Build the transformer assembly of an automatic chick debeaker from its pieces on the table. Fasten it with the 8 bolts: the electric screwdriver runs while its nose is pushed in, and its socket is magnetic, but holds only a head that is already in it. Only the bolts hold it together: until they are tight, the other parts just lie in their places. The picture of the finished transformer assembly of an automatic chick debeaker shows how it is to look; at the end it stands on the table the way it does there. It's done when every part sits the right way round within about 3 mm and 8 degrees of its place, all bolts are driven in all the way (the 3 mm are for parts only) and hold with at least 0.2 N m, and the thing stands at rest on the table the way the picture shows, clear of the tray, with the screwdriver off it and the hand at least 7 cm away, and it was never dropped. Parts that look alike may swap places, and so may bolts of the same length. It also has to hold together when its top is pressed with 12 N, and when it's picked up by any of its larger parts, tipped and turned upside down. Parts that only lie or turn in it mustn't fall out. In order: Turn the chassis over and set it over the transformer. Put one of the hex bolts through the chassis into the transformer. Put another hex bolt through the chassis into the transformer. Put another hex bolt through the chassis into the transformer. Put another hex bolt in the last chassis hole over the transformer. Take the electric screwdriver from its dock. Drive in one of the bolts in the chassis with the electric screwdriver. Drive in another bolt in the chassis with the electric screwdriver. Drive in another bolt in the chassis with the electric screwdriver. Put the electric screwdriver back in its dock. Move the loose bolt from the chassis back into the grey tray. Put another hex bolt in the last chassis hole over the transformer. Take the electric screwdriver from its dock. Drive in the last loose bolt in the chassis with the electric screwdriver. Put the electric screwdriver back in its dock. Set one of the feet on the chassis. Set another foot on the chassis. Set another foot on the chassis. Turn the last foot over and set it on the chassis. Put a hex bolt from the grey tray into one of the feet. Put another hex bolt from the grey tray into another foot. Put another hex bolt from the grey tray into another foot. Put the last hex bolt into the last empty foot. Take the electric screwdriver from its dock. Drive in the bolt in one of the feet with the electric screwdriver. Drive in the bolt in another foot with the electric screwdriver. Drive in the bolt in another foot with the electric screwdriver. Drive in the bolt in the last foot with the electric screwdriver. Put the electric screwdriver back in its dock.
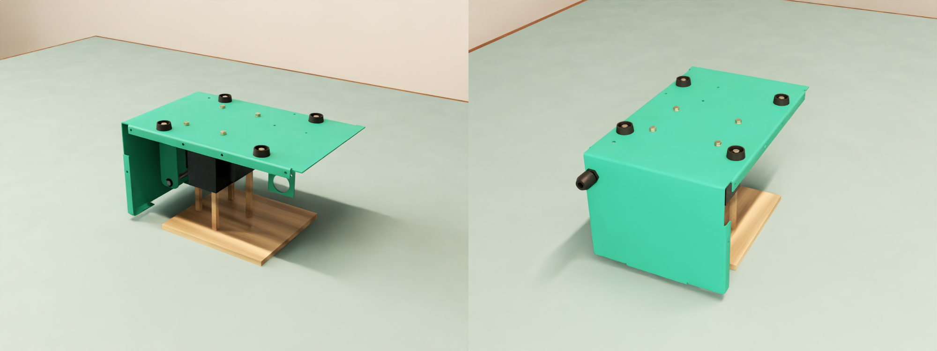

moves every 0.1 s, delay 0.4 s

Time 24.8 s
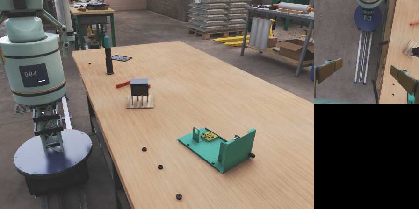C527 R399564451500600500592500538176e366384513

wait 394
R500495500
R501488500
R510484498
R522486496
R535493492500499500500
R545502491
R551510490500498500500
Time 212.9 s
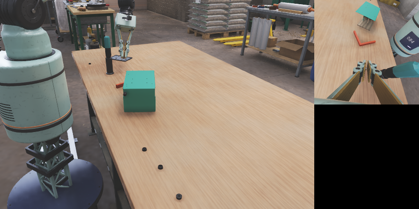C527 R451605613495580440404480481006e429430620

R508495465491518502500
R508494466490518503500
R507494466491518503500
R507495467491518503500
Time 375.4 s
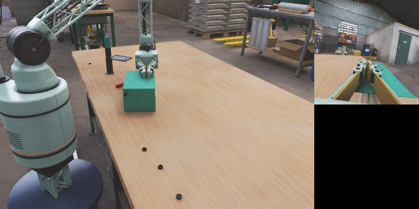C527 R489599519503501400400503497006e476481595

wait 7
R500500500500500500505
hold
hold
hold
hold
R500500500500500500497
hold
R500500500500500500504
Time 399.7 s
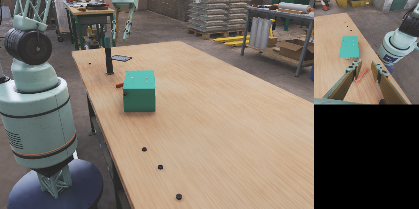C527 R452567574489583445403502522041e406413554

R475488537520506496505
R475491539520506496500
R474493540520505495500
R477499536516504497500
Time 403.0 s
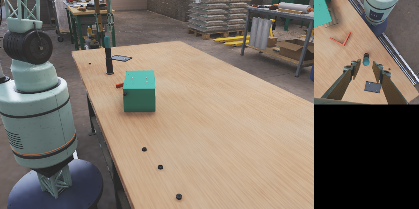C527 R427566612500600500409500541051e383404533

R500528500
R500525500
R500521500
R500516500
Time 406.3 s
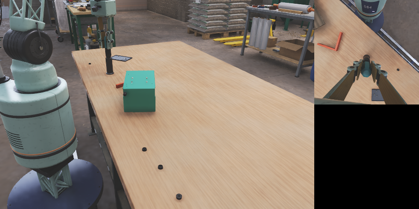C527 R427589612500600500417500555033e392409550

R500478500
R500477500
R500476499
R500476499
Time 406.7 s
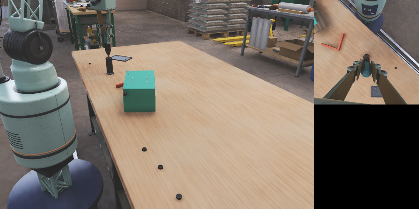C527 R427580612500600500417500555033e389407544

R500476499
R500476499
R502476498
R502475496
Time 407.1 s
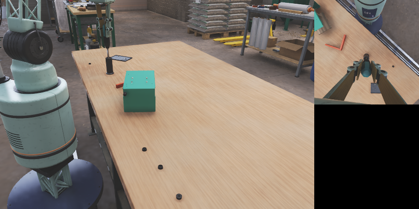C527 R427571612500600500417500555033e385405537

R504477493
R506478489
R509481482
R511481475
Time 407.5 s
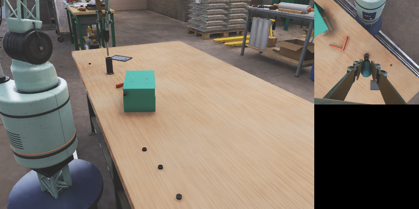C527 R427560611500600500417500555033e380403528

R516482467
R520483459
R524487454
R525490452
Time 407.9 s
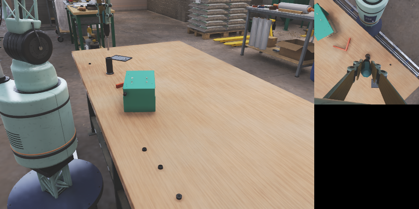C527 R430551605499600501417499555033e377402520

R525494451
R524496450
R524499450
R524500451
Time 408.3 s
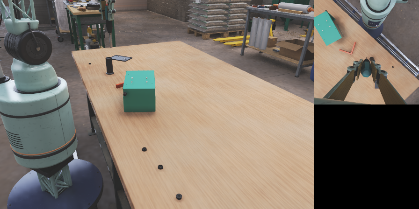C527 R438545588498600503417497555033e371401509

R524500452
R524499453
R523500453
R523501452
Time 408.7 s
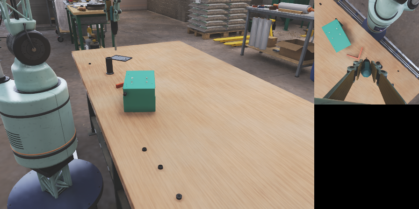C527 R448544568498600503417497555033e366401505

R523502452
R524502452
R524505452
R524509452
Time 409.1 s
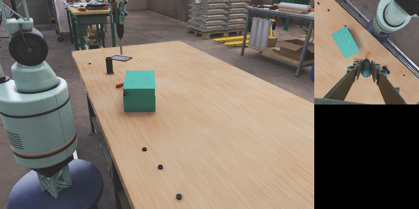C527 R458544549499600503417497555033e366401505

R521514457
R515518466
R509520478
R505518490
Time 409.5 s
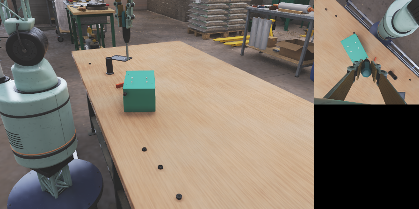C527 R467545531499600503417497555033e368401506

R503513497
hold
hold
hold
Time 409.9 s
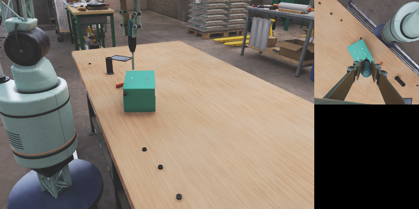C527 R474553516499600502417499556033e378402506

hold
hold
hold
hold
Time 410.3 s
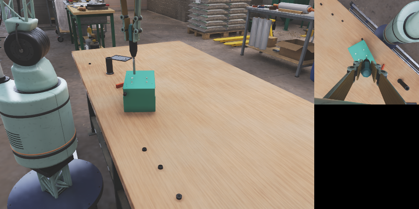C527 R474556516500600500417500555033e379402507

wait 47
R499499499
R498500498
R497500496
R496501494
R496501493
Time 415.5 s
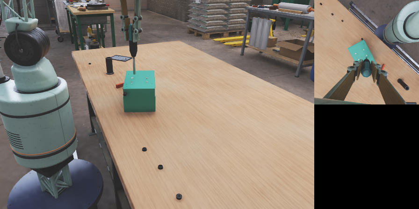C527 R474556516500600500417500555033e379402507

R496502493
R497502495
hold
R500500499
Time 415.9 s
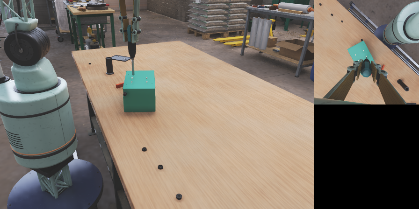C527 R473557514500600501417500555033e378402506

R500499500
hold
hold
hold
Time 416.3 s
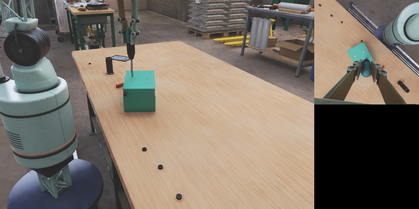C527 R472558512500600500417500555033e378402506

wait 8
R500501500
R500503500
R500504500
R499504500
R499505500
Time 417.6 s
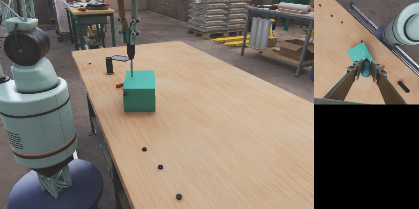C527 R472558512500600500417500555033e378402506

R500505500
hold
hold
R500503500
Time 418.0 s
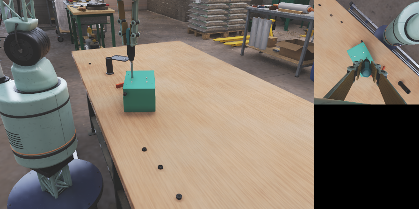C527 R472560512500600500417500555033e379402506

hold
R500504500
hold
hold
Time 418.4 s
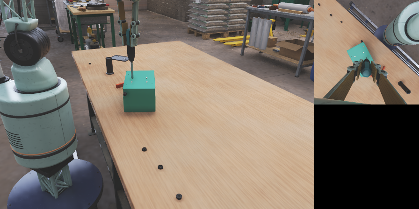C527 R472560512500600500417500555033e380402506

R500504500
hold
hold
R500504500
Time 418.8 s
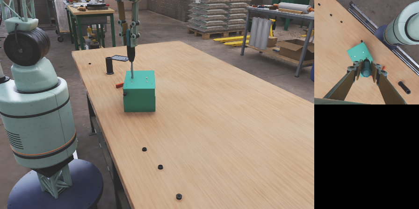C527 R472560512500600500417500555033e380402506

hold
R500504500
hold
hold
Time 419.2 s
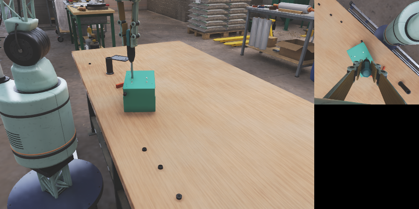C527 R472561512500600500417500555033e380402506

R500504500
hold
R500505500
hold
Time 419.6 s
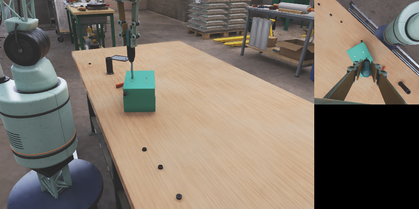C527 R472561512500600500417500555033e380402506

R500504500
hold
hold
R500504501
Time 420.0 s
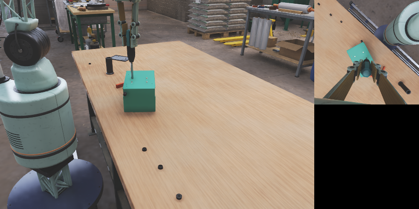C527 R472561512500600500417500555033e380402506

hold
R500504500
hold
hold
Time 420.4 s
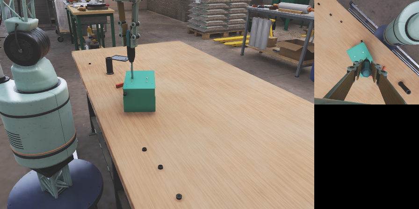C527 R472561512500600500417500555033e380402506

hold
hold
R500504500
hold
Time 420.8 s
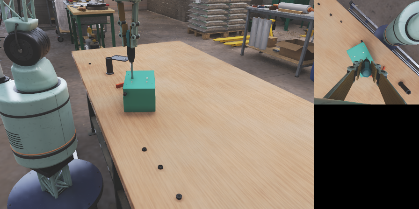C527 R472561512500600500417500555033e381402506

hold
hold
hold
hold
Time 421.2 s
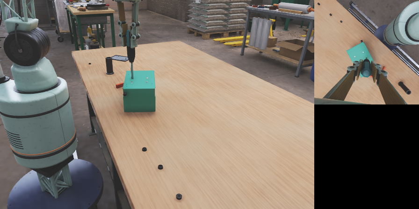C527 R472561512500600500417500555034e381402506

hold
hold
hold
hold
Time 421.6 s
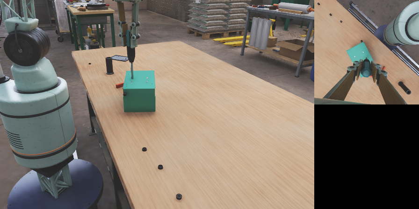C527 R472561512500600500417500555034e381402506

hold
hold
hold
hold
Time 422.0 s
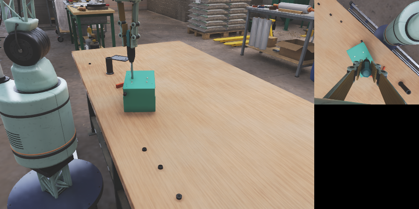C527 R472561512500600500417500555034e381402506

hold
hold
hold
hold
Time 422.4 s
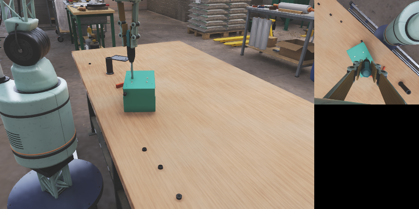C527 R472561512500600500417500555034e381402506

hold
hold
hold
hold
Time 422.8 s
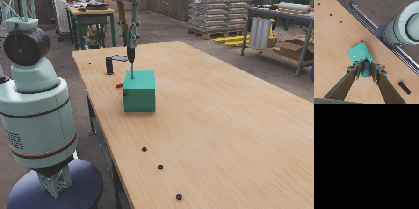C527 R472561512500600500417500555034e381402506

hold
hold
hold
hold
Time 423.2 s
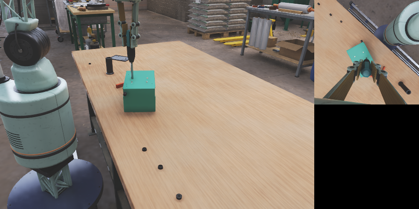C527 R472561512500600500417500555034e381402506

hold
hold
hold
hold
